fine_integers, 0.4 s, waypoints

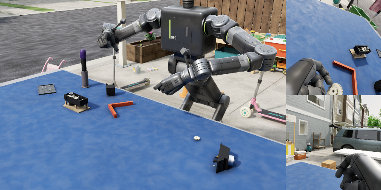R 495 -108 1064, 26 74 -62, 84 14 52, 25, tips 16 19 107, 16 75 107, 6 44 74, -10 40 66, -22 39 60. L 456 162 933, -34 -83 -45, -93 22 29, 16, tips 18 -25 106, 17 -69 108, 7 -44 69, -10 -41 61, -21 -40 55. Base. Camera 1510 984 1423, -69 -61 -38, -66 75 0
49485,-10786,106418,-14686,-21963,-12445,2533,1603,1893,10684,1640,7498,10725,607,4353,7420,-984,4015,6604,-2160,3916,5963,45582,16164,93276,14304,-15073,5261,1624,1750,-2506,10637,1695,-6898,10786,652,-4362,6912,-1025,-4131,6120,-2142,-4026,5529,0,0,0

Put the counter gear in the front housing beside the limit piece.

50175,-4748,106678,-13444,-20910,-15157,2500,1580,1819,10597,1623,7440,10728,654,4352,7433,-1036,4019,6610,-2085,3915,5971,48680,6938,99765,11005,-11230,6742,1316,1696,-2664,10579,1694,-6687,10712,650,-4361,6970,-1037,-4158,6119,-2100,-4026,5520,-7,-3,0
